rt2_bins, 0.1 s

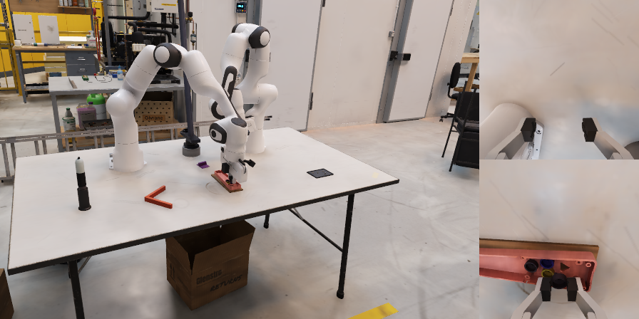R 469 17 45, -12 0 -99, 99 1 -12, 18. L 179 207 109, 12 13 -98, -1 -99 -13, 56. Camera 1811 -701 746, -81 45 -37, 47 88 5

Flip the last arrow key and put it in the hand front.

0 129 128 125 128 129 128 254 128 128 128 128 128 128 78
